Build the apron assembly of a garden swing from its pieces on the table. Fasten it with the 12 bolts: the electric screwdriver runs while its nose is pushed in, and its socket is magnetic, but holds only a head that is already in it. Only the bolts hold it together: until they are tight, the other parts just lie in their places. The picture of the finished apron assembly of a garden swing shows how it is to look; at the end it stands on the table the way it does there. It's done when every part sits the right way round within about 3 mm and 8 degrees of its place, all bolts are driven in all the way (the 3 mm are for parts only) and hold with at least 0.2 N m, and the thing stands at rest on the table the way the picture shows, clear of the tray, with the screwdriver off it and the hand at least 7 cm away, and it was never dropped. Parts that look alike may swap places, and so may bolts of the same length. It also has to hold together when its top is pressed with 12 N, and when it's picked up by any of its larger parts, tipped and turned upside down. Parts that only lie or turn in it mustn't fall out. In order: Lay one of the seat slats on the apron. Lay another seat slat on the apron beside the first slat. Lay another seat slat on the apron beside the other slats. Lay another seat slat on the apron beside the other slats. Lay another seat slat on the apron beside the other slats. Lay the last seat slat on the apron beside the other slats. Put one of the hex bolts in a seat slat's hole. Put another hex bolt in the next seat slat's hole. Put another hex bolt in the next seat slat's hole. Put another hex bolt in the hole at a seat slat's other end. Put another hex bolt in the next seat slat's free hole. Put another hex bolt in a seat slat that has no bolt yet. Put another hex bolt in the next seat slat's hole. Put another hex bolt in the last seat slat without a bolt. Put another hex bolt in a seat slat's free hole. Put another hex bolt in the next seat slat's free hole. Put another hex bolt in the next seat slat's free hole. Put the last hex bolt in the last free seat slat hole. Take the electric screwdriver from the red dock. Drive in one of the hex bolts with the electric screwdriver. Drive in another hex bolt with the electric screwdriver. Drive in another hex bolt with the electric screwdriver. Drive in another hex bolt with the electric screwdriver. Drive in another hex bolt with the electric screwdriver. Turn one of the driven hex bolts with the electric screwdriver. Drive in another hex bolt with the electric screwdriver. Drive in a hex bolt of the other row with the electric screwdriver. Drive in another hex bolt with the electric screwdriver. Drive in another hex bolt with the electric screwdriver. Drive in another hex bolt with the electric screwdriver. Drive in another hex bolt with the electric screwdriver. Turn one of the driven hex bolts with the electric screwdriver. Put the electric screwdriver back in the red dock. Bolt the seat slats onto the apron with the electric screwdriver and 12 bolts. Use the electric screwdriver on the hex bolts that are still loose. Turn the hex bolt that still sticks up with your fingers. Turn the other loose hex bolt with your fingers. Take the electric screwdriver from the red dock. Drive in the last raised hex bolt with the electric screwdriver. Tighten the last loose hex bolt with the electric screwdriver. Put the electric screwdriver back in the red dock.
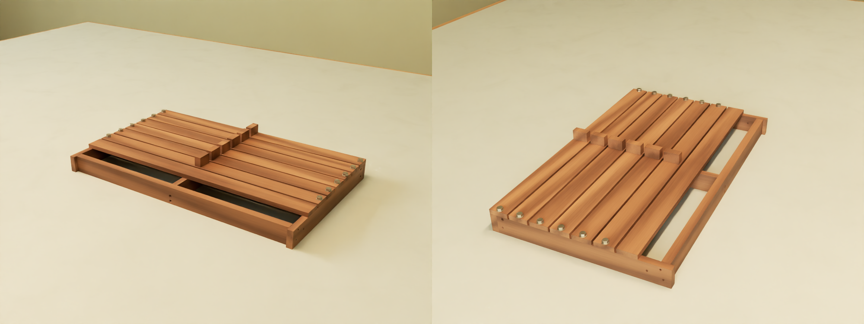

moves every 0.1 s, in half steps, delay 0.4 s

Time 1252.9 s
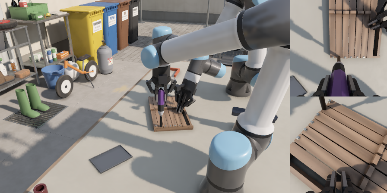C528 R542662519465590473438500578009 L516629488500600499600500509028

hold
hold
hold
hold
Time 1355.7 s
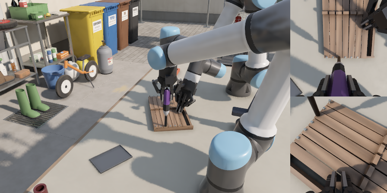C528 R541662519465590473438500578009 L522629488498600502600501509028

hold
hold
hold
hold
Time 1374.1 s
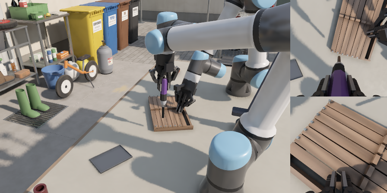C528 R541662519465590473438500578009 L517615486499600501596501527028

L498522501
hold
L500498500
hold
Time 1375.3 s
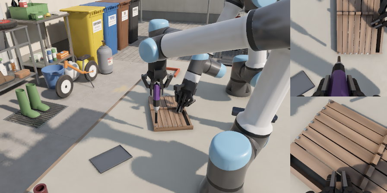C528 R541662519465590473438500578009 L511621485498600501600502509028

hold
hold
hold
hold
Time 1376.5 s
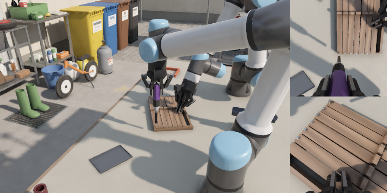C528 R541662519465590473438500578009 L511621485498600501600502509028

hold
hold
hold
hold
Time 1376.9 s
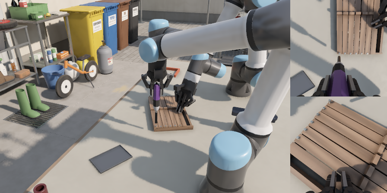C528 R541662519465590473438500578009 L511621485498600501600502509028

hold
hold
hold
hold
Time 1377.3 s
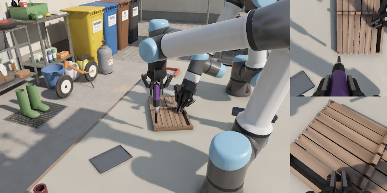C528 R541662519465590473438500578009 L511621485498600501600502509028

hold
hold
hold
hold
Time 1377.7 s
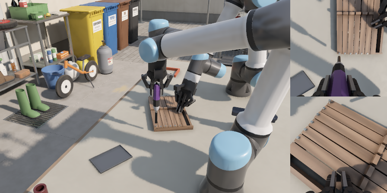C528 R541662519465590473438500578009 L511621485498600501600502509028

hold
hold
hold
hold
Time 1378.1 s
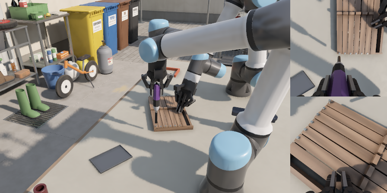C528 R541662519465590473438500578009 L511621485498600501600502509028

hold
hold
hold
hold
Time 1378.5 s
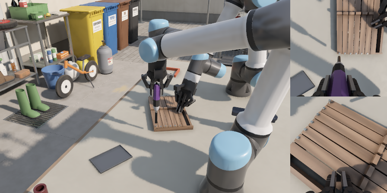C528 R541662519465590473438500578009 L511621485498600501600502509028

hold
hold
hold
hold
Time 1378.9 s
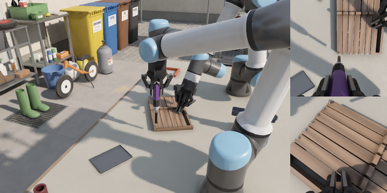C528 R541662519465590473438500578009 L511621485498600501600502509028

hold
hold
hold
hold
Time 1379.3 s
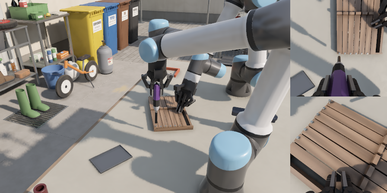C528 R541662519465590473438500578009 L511621485498600501600502509028

hold
hold
hold
hold
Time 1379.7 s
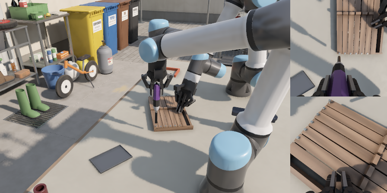C528 R541662519465590473438500578009 L511621485498600501600502509028

hold
hold
hold
hold
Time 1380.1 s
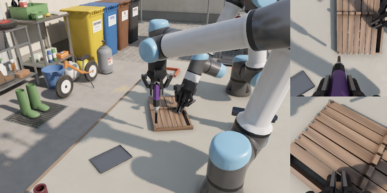C528 R541662519465590473438500578009 L511621485498600501600502509028

hold
hold
hold
hold
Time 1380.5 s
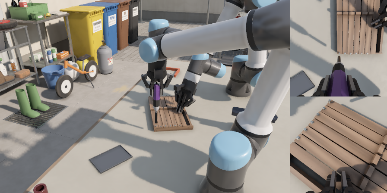C528 R541662519465590473438500578009 L511621485498600501600502509028

hold
hold
hold
hold
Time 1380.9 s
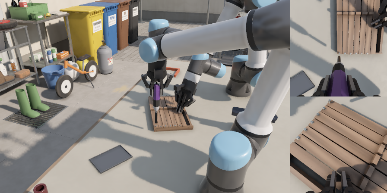C528 R541662519465590473438500578009 L511621485498600501600502509028

hold
hold
hold
hold
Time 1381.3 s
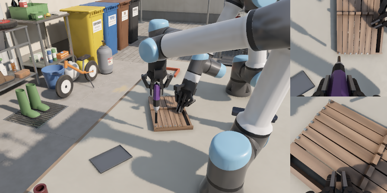C528 R541662519465590473438500578009 L511621485498600501600502509028

hold
hold
L501502502
L501508506
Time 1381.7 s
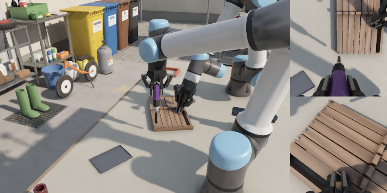C528 R541662519465590473438500578009 L511621485498600501600502509028

L501514511
L500514512
L500512509
L500508504
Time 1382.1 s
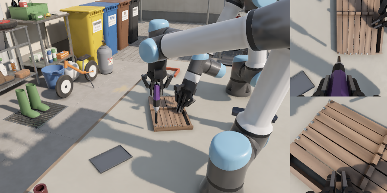C528 R541662519465590473438500578009 L511622486498600501600502509028

L501506502
hold
hold
hold
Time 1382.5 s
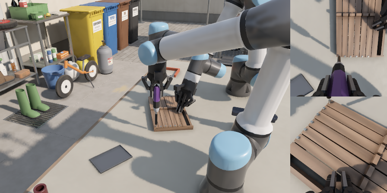C528 R541662519465590473438500578009 L511625488498600501600502509028

hold
hold
hold
hold
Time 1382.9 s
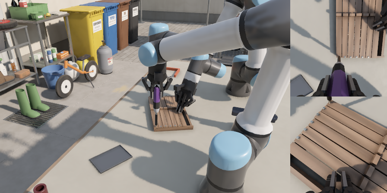C528 R541662519465590473438500578009 L511625488498600501600502509028

hold
hold
hold
hold
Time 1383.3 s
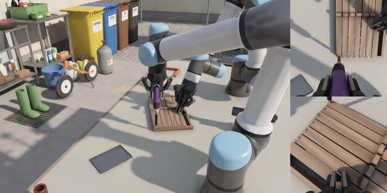C528 R541662519465590473438500578009 L511625488498600501600502509028

hold
hold
hold
hold
